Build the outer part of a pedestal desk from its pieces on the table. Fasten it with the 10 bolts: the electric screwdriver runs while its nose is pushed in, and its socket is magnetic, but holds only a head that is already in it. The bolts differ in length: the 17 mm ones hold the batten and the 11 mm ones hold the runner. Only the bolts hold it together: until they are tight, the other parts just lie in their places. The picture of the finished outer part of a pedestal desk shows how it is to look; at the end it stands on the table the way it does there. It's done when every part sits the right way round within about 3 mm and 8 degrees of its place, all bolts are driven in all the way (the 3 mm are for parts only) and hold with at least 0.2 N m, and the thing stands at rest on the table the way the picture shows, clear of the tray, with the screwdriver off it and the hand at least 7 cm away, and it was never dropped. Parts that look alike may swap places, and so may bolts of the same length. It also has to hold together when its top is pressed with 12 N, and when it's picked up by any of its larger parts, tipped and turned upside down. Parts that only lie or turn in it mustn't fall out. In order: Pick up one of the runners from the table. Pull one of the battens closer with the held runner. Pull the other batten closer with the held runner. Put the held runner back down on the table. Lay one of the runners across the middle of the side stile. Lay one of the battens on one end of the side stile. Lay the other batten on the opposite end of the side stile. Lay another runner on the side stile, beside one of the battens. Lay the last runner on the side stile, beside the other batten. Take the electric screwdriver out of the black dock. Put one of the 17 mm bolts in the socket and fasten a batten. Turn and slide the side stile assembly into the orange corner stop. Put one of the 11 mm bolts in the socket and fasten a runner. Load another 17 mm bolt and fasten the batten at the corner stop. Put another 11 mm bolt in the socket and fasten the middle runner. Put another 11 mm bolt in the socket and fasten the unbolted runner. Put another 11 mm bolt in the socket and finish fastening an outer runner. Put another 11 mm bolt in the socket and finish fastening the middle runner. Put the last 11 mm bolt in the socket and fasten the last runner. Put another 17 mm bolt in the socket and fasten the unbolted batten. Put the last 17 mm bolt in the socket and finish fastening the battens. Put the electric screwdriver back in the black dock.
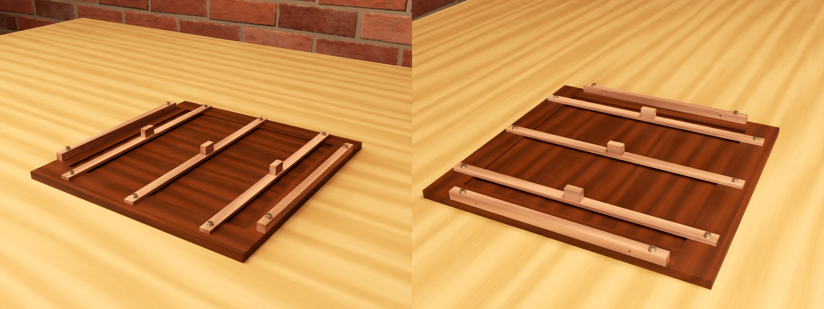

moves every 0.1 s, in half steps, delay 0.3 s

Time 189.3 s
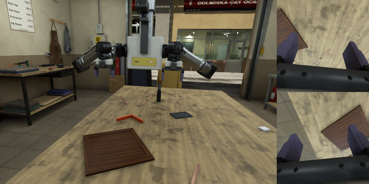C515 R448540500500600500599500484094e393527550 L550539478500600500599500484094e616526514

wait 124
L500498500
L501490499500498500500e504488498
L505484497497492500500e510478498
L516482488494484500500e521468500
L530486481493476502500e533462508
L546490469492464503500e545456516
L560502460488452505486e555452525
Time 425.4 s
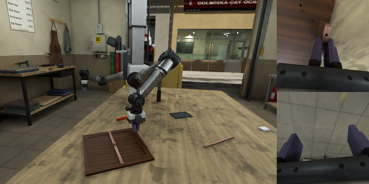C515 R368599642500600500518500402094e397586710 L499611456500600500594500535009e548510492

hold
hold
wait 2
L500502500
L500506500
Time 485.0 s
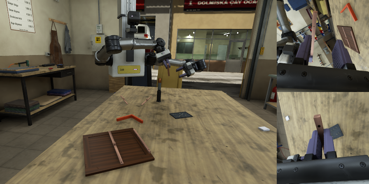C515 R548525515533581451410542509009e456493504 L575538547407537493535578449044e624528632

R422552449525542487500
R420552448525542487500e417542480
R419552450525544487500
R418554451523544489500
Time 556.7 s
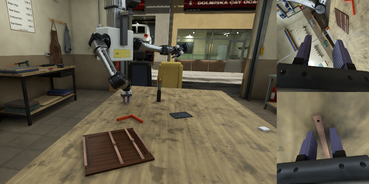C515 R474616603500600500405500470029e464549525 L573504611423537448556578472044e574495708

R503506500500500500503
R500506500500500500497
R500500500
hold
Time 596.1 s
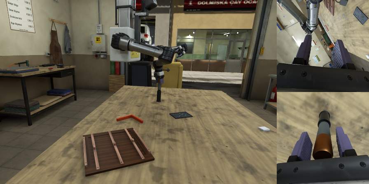C515 R554571621518598509547499412051e550504538 L595504649445537425562578493044e563495741

R500500500500500500467
hold
hold
hold
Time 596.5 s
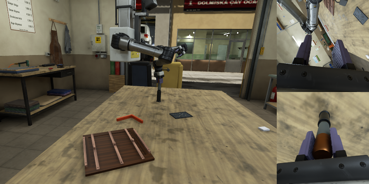C515 R554570621518598509547499412030e550504538 L595504649445537425562578493044e563495741

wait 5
R500500500
R500494500
R501486499
R503470500
R503454500
R500436500
R499422499
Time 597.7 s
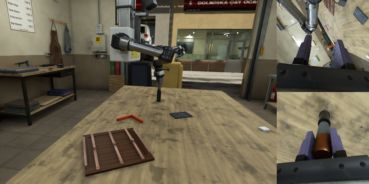C515 R554568621518598509547500412030e551502537 L594504649445537425562578493044e563495741

R499410499
R500402500
R500406500
R500416500
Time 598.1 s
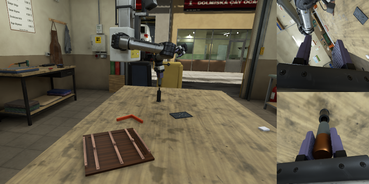C515 R554553620518598509547500412030e552493536 L594504649445537425562578493044e563495741

R501438501
R503460500
R503480500
hold
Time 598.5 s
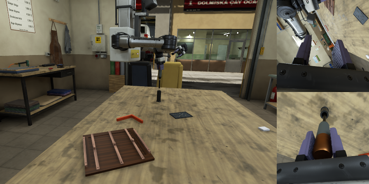C515 R554536620518598509548499412030e553482535 L595504649445537425562578493044e563495741

hold
hold
hold
hold
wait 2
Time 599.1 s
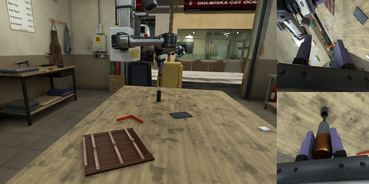C515 R554533620518598509547499412030e553481535 L595504649445537425562578493044e563495741

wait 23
R501492501
R501482501
R503464500
R501448499
R500432497
R499420499
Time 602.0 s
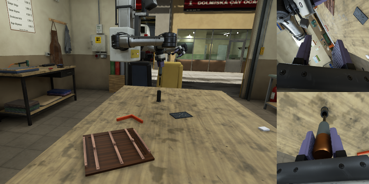C515 R554530621518598509548500412030e552478535 L595504649445537425562578493044e563495741

R499416499
R499416499
R500428500
R499442501
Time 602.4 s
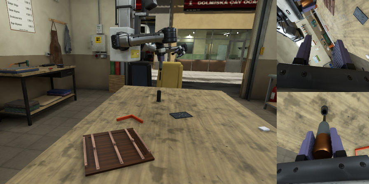C515 R554515620518598509547499412030e551469534 L595504649445537425562578493044e563495741

R500460503
R501474501
R501488501
R500494500
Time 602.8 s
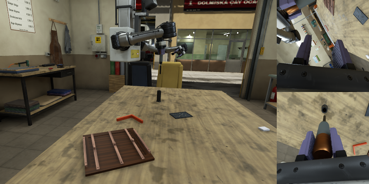C515 R554502620518598509547499412030e550462535 L595504649445537425562578493044e563495741

hold
hold
hold
B501500499
B508501492
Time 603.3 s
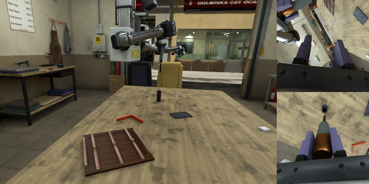C515 R554501620518598509548499412030e550461535 L595504649445537425562578493044e563495741

B521504480
B536507466
B548510455
B556513447
B561517442
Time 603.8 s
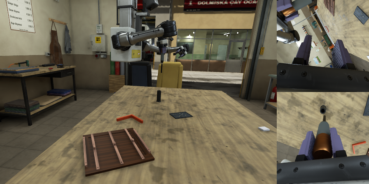C515 R561501615518598508543500410030e553461529 L603504642441537428561578490044e577495735

B561520440
B557521443
B550520449
B540518459
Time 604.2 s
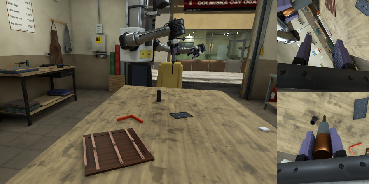C515 R585501598520598505528499404030e563461515 L631504618430537439559578480044e619495714

B527514470
B514508484
hold
hold
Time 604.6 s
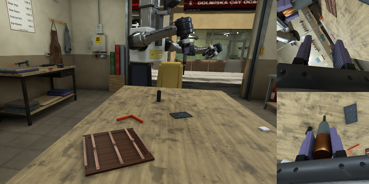C515 R601501584520598503516499401030e569461505 L649504598423537448556578473044e650495696

hold
hold
hold
hold
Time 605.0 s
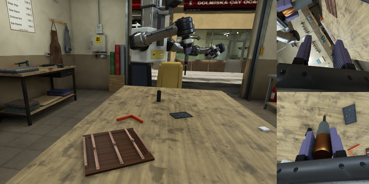C515 R601501584520598503515500401030e569461505 L649504598423537449556578472044e651495695

hold
hold
hold
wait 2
R500502500 L500504500
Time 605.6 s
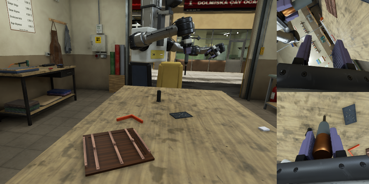C515 R602501584520598503515499401030e569461505 L650504598423537449556578472044e651495695

R500512500 L500514500e500514500
R500524500 L500526500e500528500
R500538500e500540500 L500538500e500540500
R500546500e500548500 L500546500e500548500
R500556500e500558500 L500558500e500558500
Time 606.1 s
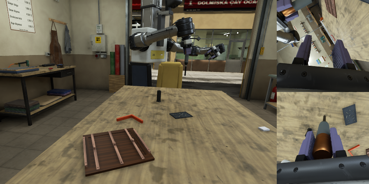C515 R602504584520598503515500401030e569464505 L650507598423537449556578472044e651498695

R500562500e499564501 L500564500e500566500
R500568500e497570500 L500570500e501572501
R500572500e496574502 L500572500e501574501
R500572500e496574502 L500574500e504576501
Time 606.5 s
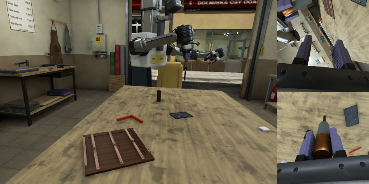C515 R602515584520598503515500401030e569476505 L650519598423537449556578472044e651509695

R500568500e493572502 L500572500e506574502
R500564500e492568503 L500566500e507570504
R500560500e489562504 L500560500e509562505
R500550500e489552504 L500552500e512554505
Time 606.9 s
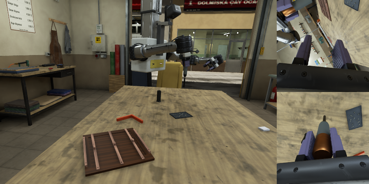C515 R602530584520598503515500401030e570491504 L650534598423537449556578472044e650524694

R500540500e489542504 L500542500e512544505
R500528500e488530505 L500528500e512534505
R500514500e489518504 L500516500e512520505
hold
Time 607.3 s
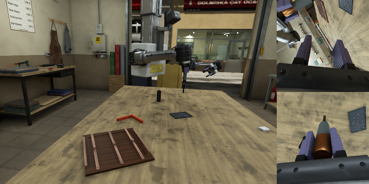C515 R602542584520598503515500401030e570502504 L650545598423537449556578472044e650535694

hold
hold
hold
hold
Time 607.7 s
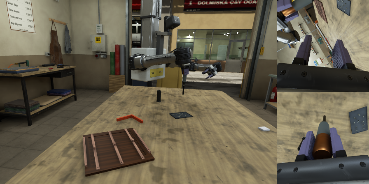C515 R602543584520598503515500401030e570504504 L649547598423537449556578472044e651537695

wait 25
L501500499500500500509
R497498492500506500500 L495504493503500497500
R493498481501512501500 L485510487505500494529
R486498461502524504500 L470518476509500490500
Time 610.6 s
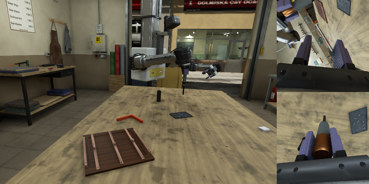C515 R602543584520598503515500401030e570504504 L650547598423537449556578472044e651537694

R481498443503534505500 L458528466515500486540
R474496424505546507500 L445536457519502482539
R469496411505556510500 L436544449523502477533
R464496402503560508500 L431546442525500474500
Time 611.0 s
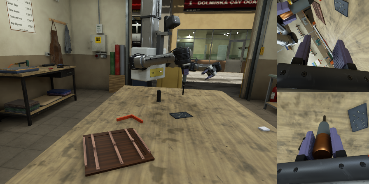C515 R600543579519598501503501400030e565504499 L645550594425544451560576476056e652538692

R463498400503562508500 L431544439527500473500
R464496399503564508500 L428542439525500474500e526506416
R467494399501564508500 L427542438525500474500
R467494399499564507500 L428544439525498474500
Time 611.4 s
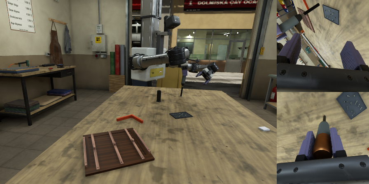C515 R593543560513599498464503407030e551505485 L632559583433563460572569488092e656542680

R466496400500562506500 L430544441525498472500
R464496399499562504500e408496462 L428542442525498472500
R466496400496564504500 L428542439524498473500
R467496399496564504500 L428544439524498473500
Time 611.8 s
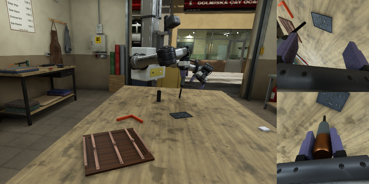C515 R586542539507600495426501433030e533505474 L617568571447580473583555500093e661543659

R465494397496564504500 L430544441524498473500
R464496396495564503500 L431544439524498470500e469494357
R463496397492562503500 L431542439522498472500
R463498397492562503500 L433542440522498472500
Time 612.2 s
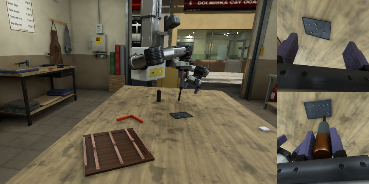C515 R578542518500600492404498472030e515505469 L602577558464593488593537509093e659545630

R463498400492562501500e430502494 L437540444521498473500
R464496404490562499500 L445534451518498476500
R467494407490560499500 L454528462514498481500
R474494421492550501500 L470520473510500485500
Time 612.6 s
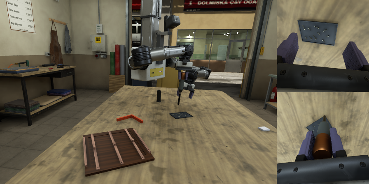C515 R570542497493599488402495517030e499506466 L588586546484599503598515515093e648544603

R479496436492540501500 L483512483505500491500
R486496456494528500500 L494504492501500496500
R491498474496518499500
R496498489497508500500 L500500500500500500500
